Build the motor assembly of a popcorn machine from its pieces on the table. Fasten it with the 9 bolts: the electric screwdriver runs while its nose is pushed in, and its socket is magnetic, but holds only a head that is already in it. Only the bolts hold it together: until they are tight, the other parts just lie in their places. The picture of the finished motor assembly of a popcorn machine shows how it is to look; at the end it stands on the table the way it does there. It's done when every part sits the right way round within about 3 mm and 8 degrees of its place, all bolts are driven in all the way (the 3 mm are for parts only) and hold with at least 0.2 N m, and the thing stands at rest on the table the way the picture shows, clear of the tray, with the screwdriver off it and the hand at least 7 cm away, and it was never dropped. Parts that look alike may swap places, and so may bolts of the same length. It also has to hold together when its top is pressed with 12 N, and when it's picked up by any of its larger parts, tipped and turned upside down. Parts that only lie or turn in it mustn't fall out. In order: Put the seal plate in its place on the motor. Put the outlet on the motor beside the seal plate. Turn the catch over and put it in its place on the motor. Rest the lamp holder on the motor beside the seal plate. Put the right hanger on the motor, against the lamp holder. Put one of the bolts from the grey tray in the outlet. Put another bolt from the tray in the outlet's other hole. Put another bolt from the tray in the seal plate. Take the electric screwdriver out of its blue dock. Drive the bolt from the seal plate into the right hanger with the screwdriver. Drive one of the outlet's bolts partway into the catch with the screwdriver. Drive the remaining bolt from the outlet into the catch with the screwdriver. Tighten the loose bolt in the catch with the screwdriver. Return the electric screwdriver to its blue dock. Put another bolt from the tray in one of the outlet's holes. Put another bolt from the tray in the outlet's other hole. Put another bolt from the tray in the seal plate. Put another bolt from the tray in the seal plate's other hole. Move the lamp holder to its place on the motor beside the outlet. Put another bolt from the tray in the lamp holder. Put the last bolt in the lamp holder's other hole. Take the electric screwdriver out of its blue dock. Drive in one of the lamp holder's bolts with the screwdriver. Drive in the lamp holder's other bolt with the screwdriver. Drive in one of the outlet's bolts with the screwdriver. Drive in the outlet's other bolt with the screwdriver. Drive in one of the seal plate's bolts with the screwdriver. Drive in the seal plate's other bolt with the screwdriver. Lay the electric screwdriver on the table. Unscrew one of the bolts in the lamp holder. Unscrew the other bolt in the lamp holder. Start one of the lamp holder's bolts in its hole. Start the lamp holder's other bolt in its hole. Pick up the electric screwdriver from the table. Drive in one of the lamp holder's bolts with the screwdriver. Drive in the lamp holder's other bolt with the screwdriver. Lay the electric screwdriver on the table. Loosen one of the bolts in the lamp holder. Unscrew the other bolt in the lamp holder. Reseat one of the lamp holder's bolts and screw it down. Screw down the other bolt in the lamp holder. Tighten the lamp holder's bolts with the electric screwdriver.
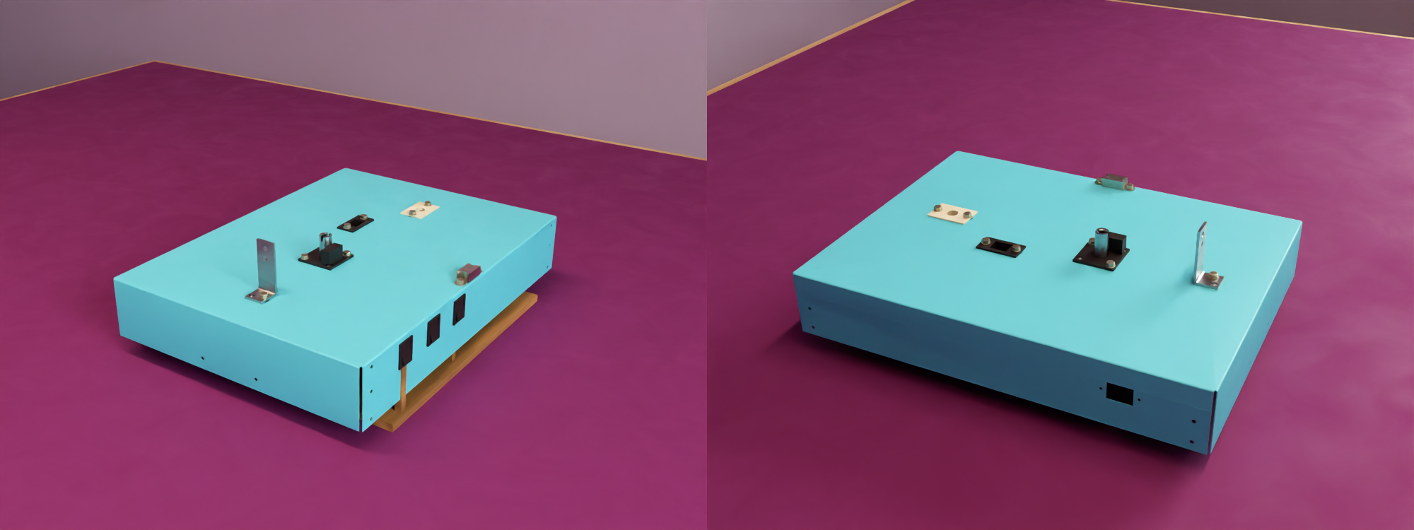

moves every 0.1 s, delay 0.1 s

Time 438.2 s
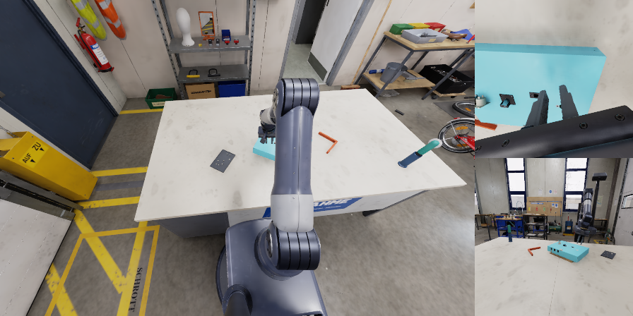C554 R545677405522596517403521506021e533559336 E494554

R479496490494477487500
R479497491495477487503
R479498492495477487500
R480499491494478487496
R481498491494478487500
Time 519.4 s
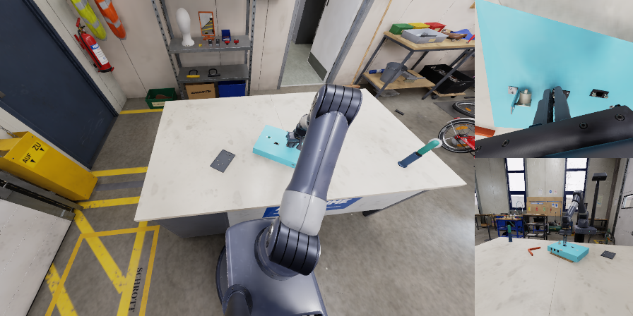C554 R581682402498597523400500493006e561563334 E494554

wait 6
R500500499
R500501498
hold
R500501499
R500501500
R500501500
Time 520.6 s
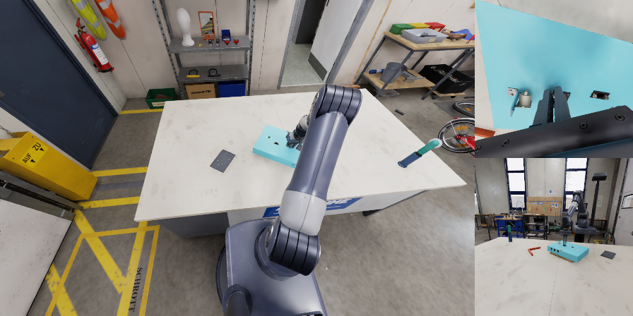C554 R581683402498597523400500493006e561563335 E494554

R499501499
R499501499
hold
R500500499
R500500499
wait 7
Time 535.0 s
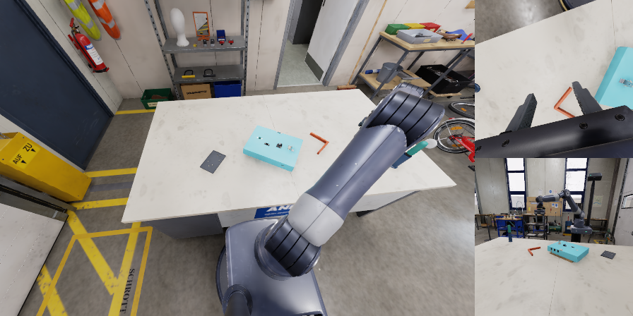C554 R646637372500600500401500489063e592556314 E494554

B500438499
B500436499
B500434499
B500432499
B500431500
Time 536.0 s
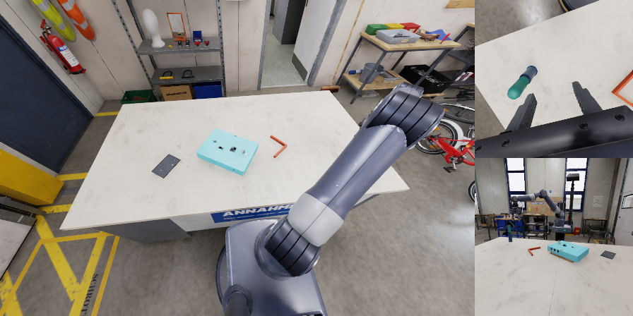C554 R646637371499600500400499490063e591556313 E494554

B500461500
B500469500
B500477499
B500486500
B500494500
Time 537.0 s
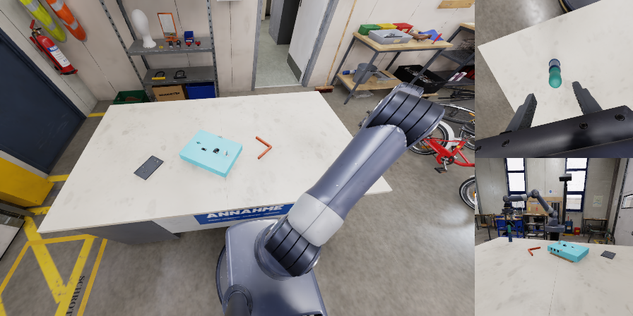C554 R641632371499600500401499490063e583551312 E494554

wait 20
R498504501
R497510504499499500500
R497513504
R498512501500499500500
R499508499
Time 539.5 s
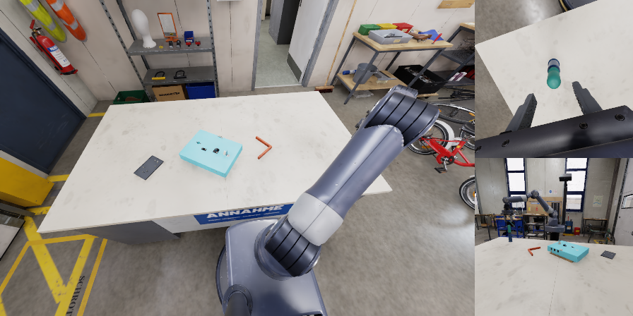C554 R640635372499600499401499489063e584552314 E494554

hold
hold
hold
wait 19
R500504499
R500512499
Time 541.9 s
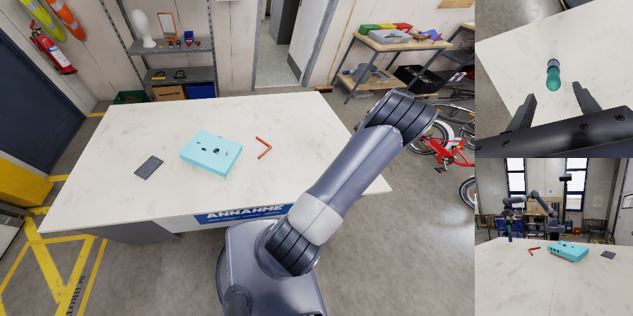C554 R640638372499600500401499488063e584553314 E494554

R500520500
R501524500
R501525499
R500524499
R499523499
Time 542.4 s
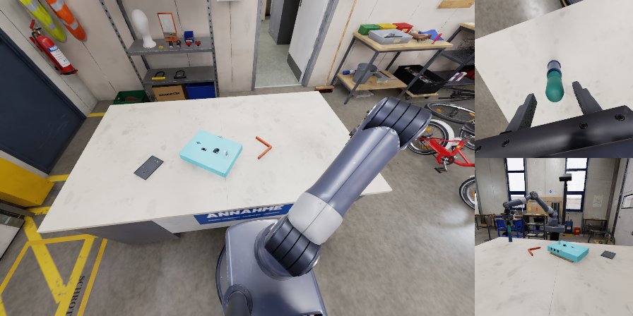C554 R641650372499600499401499488063e587558317 E494554

R499521499
R499517498
R500512499
R500507499
hold
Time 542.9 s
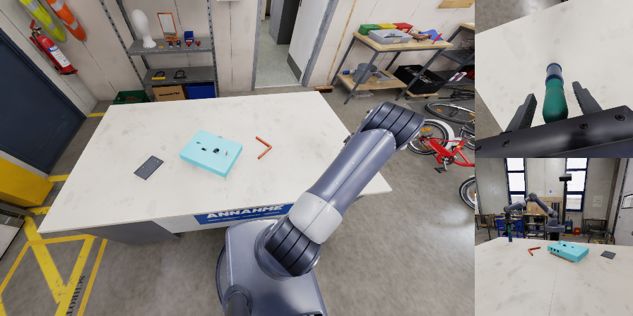C554 R641659372499600499401499488063e588561318 E494554

R499500499
hold
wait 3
R499499499500500500460
R499499499500500500460
R499499500500500500460
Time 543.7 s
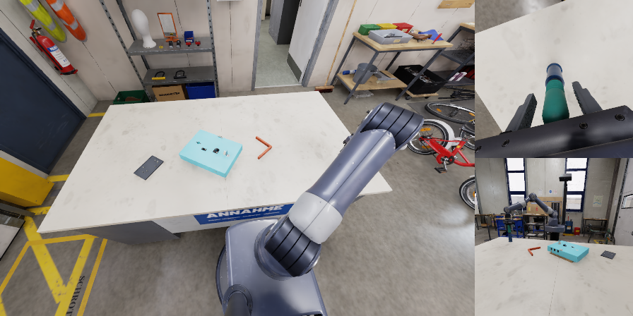C554 R641660372499600500401499488059e589561319 E494554

R500499500500500500460
R500500499500500500460
hold
hold
hold
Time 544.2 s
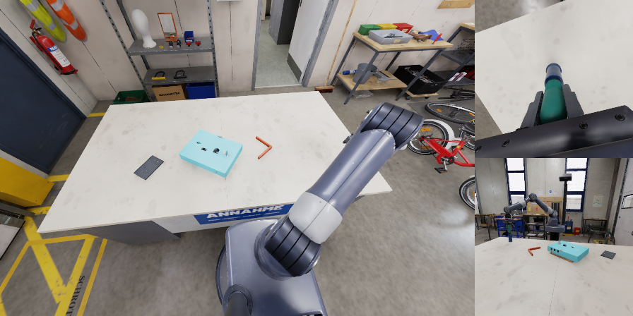C554 R641660372499600499401499488031e589561319 E494554

hold
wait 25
R500495499
R500483499
R500468499
R500456500
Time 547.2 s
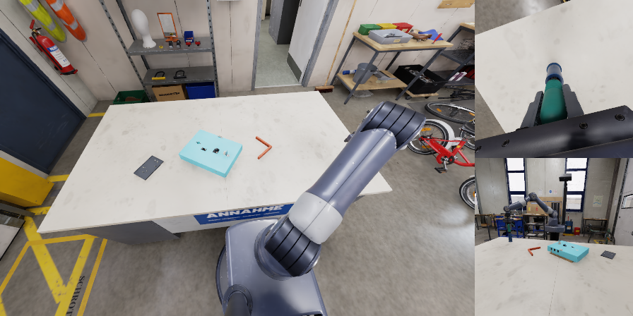C554 R640656372499600499401499488031e588560318 E494554

R500452500
R500449500
R493453501
R477465504
R462477508
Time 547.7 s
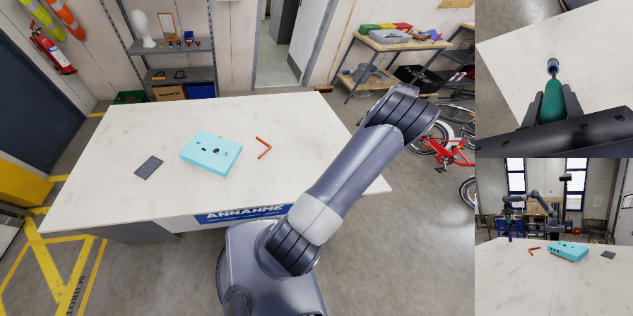C554 R638631373499600500401499489031e583551314 E494554

R453488508
R449494508
R449497510
R449499511
R450501508
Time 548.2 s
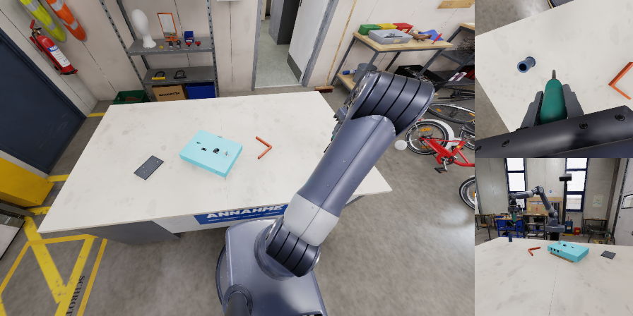C554 R610626379500600499401500488031e566539312 E494554

R449501507
R450499509
R449499511
R448499510
R449499509
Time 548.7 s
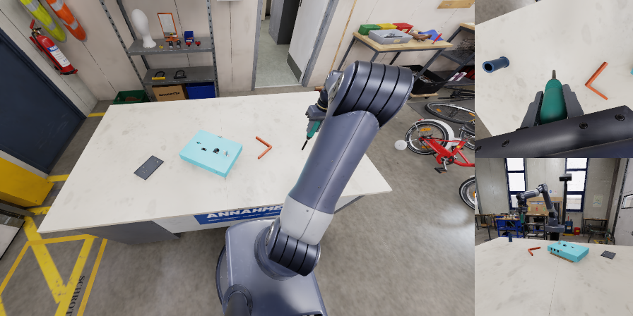C554 R582627384500600499401500488031e553535312 E494554

R449498510
R449499510
R448500508
R449500507
R449500507
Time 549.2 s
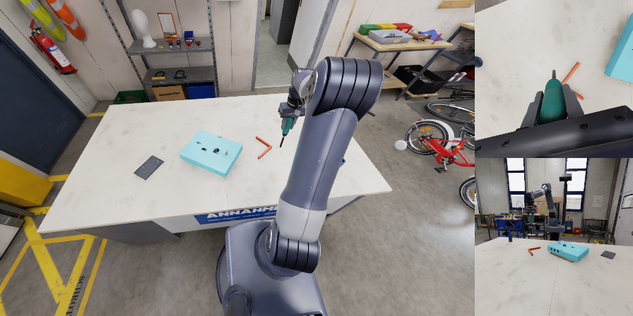C554 R556628389500600499401500488031e544534313 E494554

R449500507
R447501507
R448503507
R452504507
R459502506
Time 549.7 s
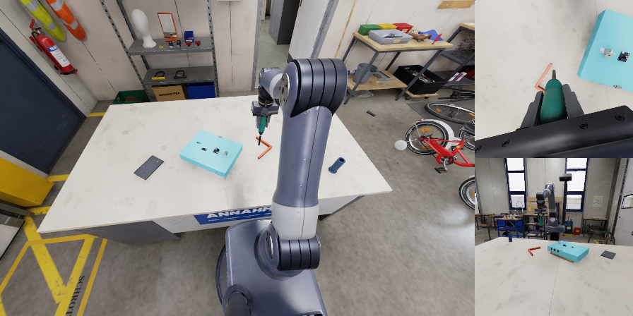C554 R529634394500600499401500489031e534540317 E494554

R466502505
R473501504
R480500504
R487499503
hold
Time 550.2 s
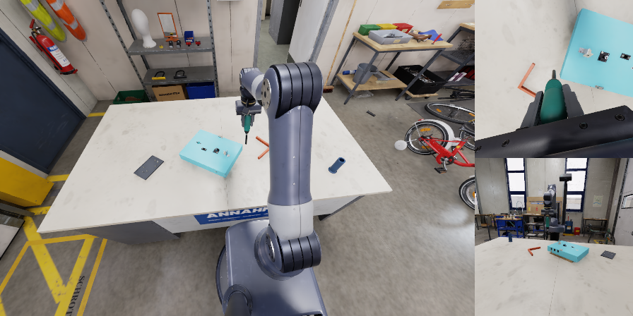C554 R513635397500600499401500489031e527544320 E494554

R500498499
hold
hold
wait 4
B500506500
B500519500
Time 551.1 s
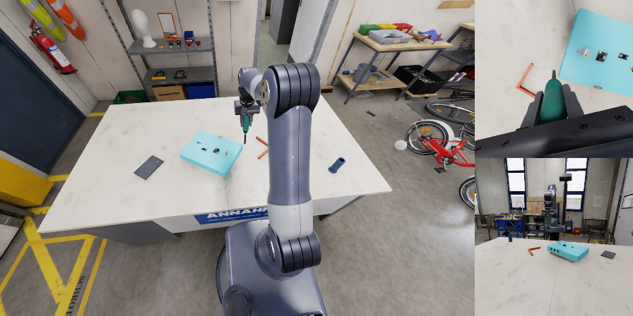C554 R512635397500600499401500489031e526544321 E494554

B500534500
B500546499
B499554499
B499556500
B500554500
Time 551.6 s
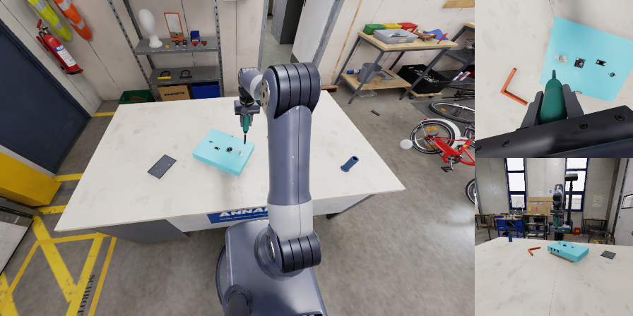C554 R506633395500600499401500489031e523542318 E494554

B500545500
B500534499
B500520499
hold
hold
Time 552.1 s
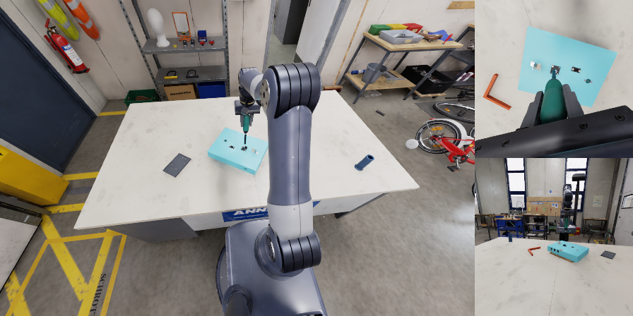C554 R510636399500600499401500489031e524544322 E494554

hold
hold
hold
hold
hold
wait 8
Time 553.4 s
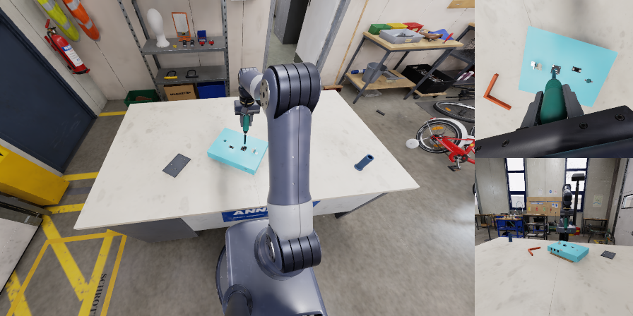C554 R506636397500600499401500488031e521545320 E494554

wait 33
R501504500
R501511500
R502514500
R502512499
R501507499501500500500
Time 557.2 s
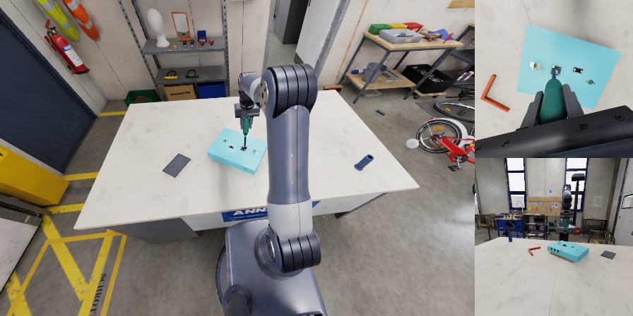C554 R506641397500600499401500488031e521546322 E494554

hold
hold
R501498499
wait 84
R501500498
R501502497
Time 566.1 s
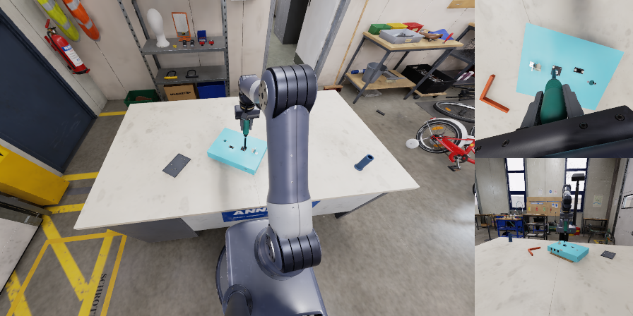C554 R506643397500600500401500488031e521547322 E494554

R501503497
R501503497
R501504497
R501504497
R501503498
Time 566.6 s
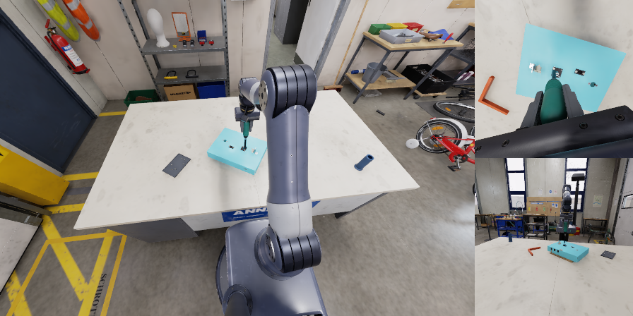C554 R507646396500600500401500488031e521547323 E494554

R501503498
R501503498
R501502499
hold
hold
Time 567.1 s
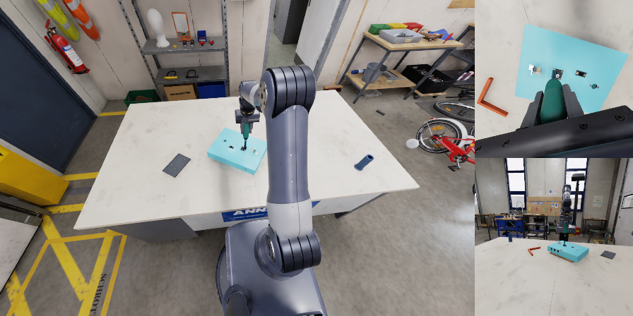C554 R507648396500600500401500488031e521547323 E494554

R500498499
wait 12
R500499497
hold
R500499498
hold
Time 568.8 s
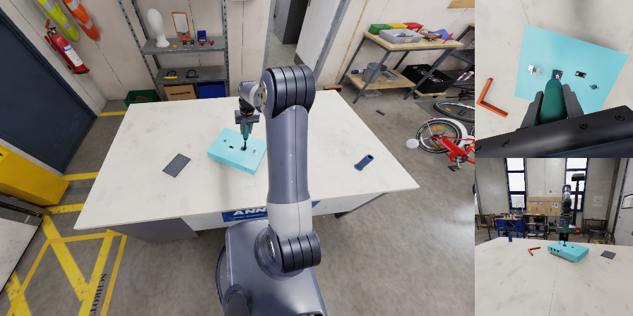C554 R506648395500600500401500488031e520547323 E494554

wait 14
R501499499
R501500499
hold
R501500498
R501500498
R501500499
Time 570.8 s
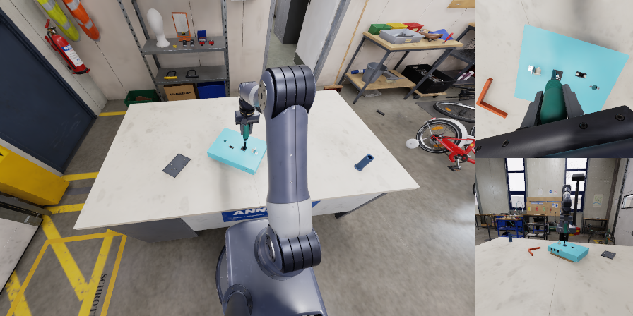C554 R507649395500600500401500488031e520547323 E494554

R500498500
hold
hold
R501498498
hold
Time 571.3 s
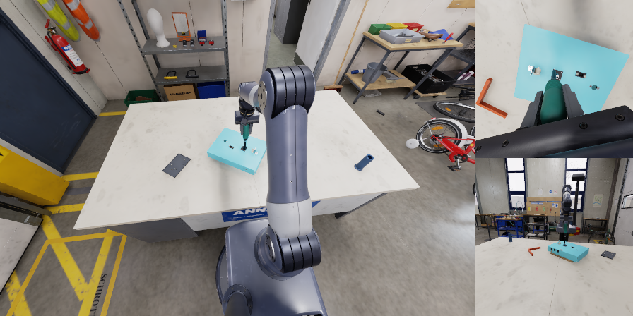C554 R506649395500600500401500488031e520547323 E494554

hold
hold
hold
hold
hold
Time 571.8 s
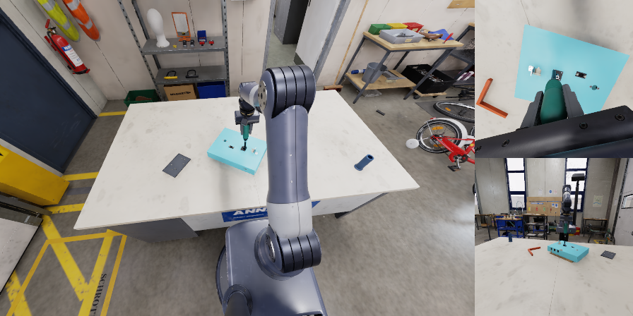C554 R507649395500600500401500488031e520547323 E494554

hold
hold
hold
hold
hold
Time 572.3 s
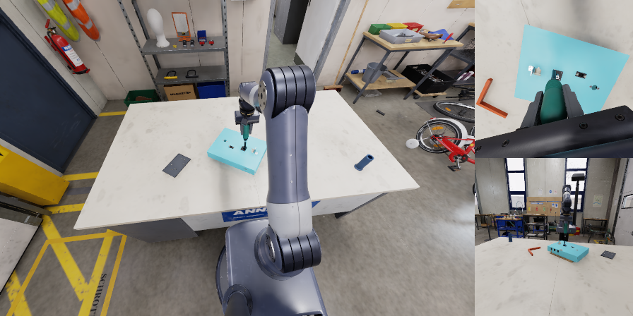C554 R507649395500600500401500488031e520547323 E494554

hold
hold
hold
hold
hold
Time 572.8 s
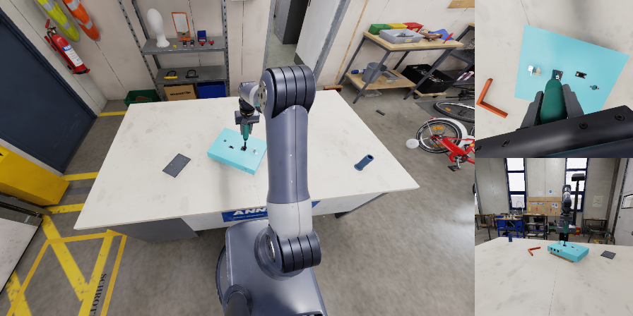C554 R507649395500600500401500488031e520547323 E494554

R501499499
R501500499
R500500498
R501498499
R501498499
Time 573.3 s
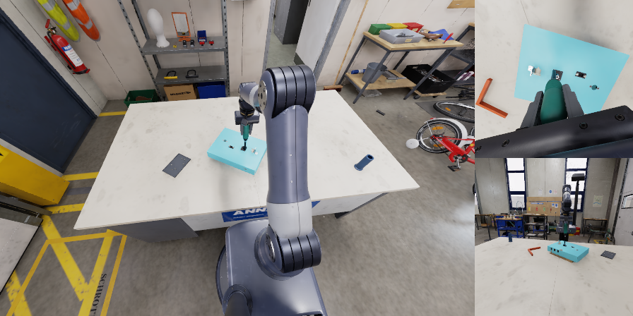C554 R506649395500600500401500488031e520547323 E494554

hold
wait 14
R500499499
R500499500
R500499501
R499500501
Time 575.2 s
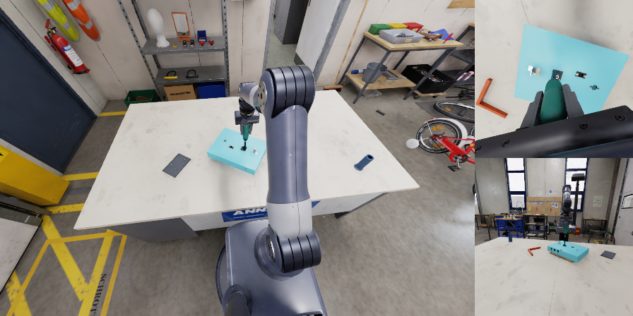C554 R506649395500600500401500488031e520548323 E494554

R499500501
R500500501
hold
R500499500
R500499499
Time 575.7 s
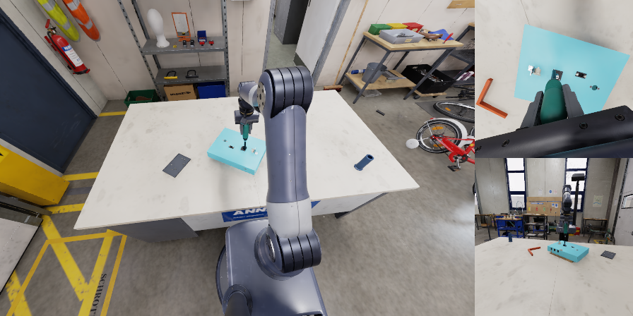C554 R506649396500600498401500488031e520548324 E494554

hold
R500498498
R499499498
R499499497
hold
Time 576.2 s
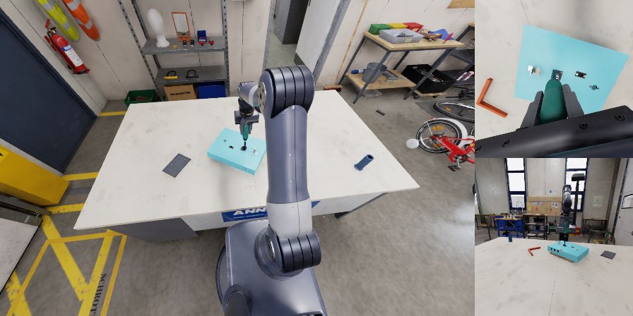C554 R506649395501600500401501488031e520547323 E494554

R501499498
hold
R502499499
hold
R501499500
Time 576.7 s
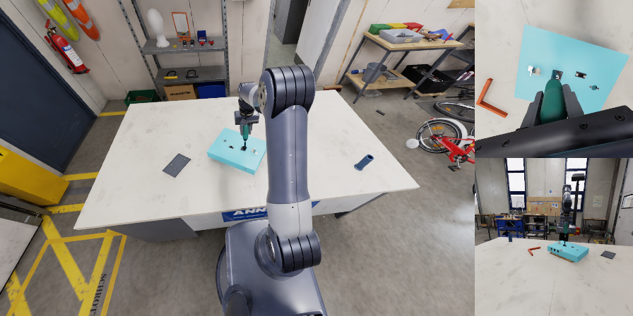C554 R506649395500600500401500488031e520547323 E494554

R500499500
hold
R500500499
hold
R500499498
hold
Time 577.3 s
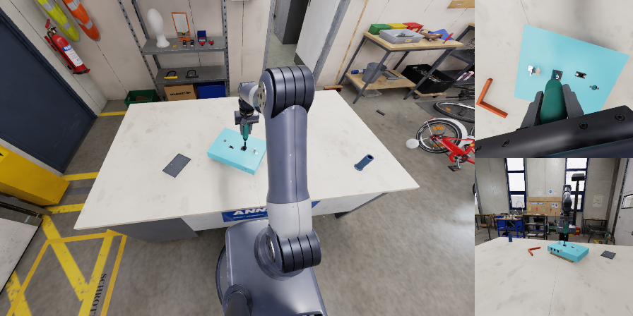C554 R506649395500600500401500488031e520548323 E494554

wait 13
R500498499
R500496498
R500492498
R500488500
R501487503
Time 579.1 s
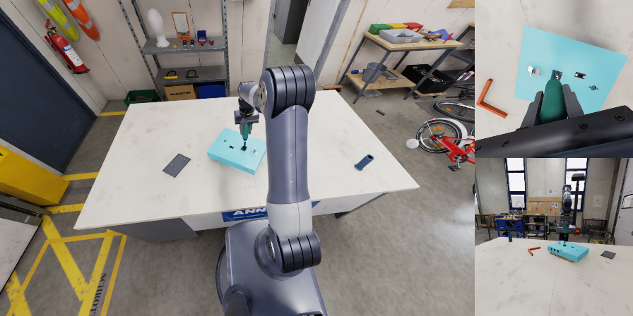C554 R506648395500600500401500488031e520547322 E494554

R501489505
R501493504
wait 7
R501498499
hold
hold
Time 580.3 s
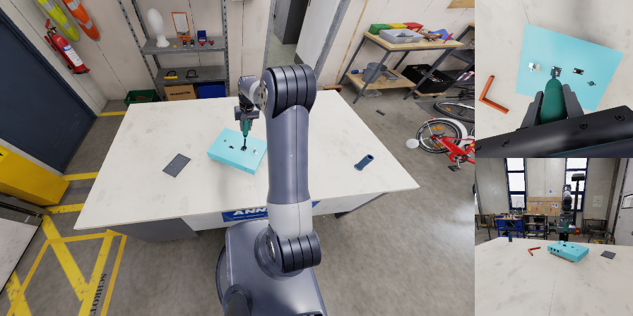C554 R506644397500600500401500488031e520547322 E494554

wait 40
R501500498
R501502496
R501503496
R501503497
R501504498
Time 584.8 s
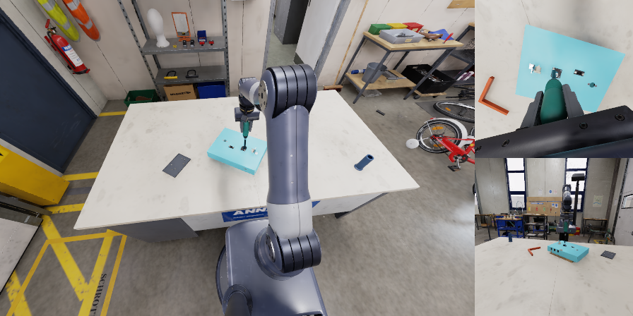C554 R506645396500600500401500488031e520547322 E494554

R502504498
R502504498
R502503498
hold
hold
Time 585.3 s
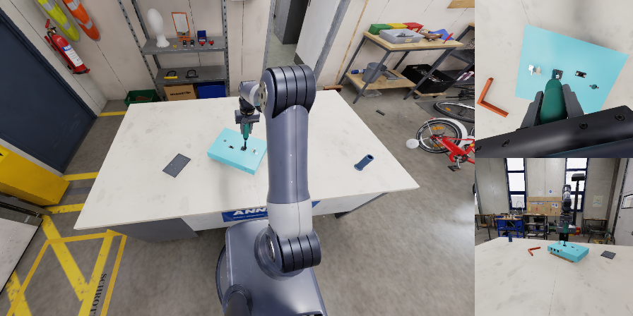C554 R507648395500600500401500488031e521547323 E494554

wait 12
R500499499
R500500499
R500500499
R501500499
R501500499
hold
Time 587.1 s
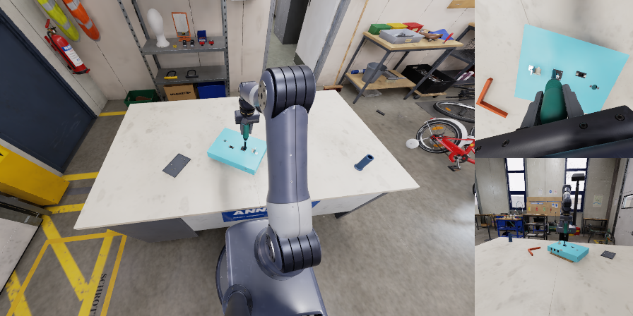C554 R507649395500600500401500488031e520547323 E494554

hold
hold
R501499498
R500500498
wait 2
R501499499
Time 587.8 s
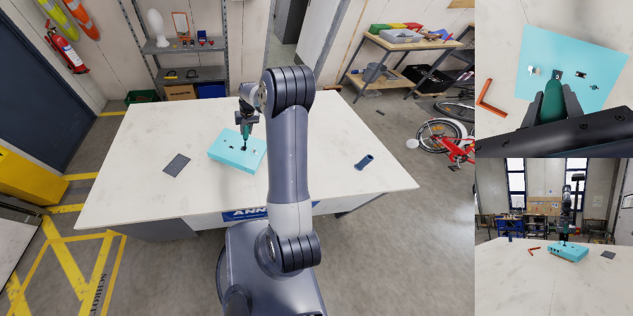C554 R506649395500600500401500488031e520547323 E494554

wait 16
R501499500
R501499501
R501499502
hold
R501499501
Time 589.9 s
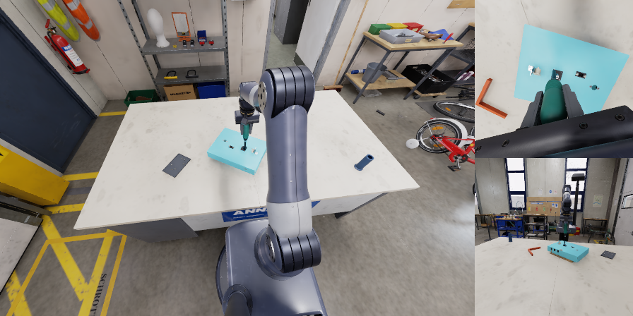C554 R507649396500600499401499488031e520548324 E494554

hold
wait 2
R500498499
hold
R499499499
hold
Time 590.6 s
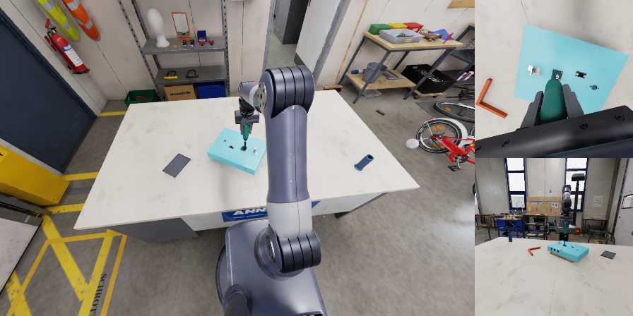C554 R506649396500600499401500488031e520548324 E494554

R499499498
hold
R500499498
R502499498
hold
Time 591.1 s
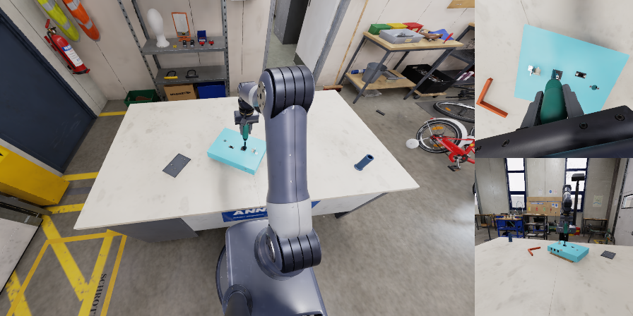C554 R506649395500600500401500488031e520547323 E494554

R502499499
R501499500
hold
R500499500
R500499499
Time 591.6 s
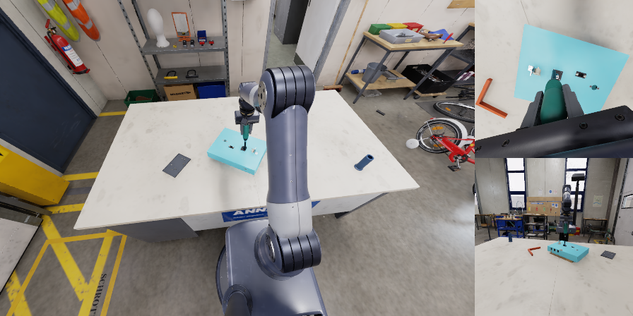C554 R506649395500600499401500488031e520548323 E494554

hold
hold
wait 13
R500499499
R499499498
R498499497
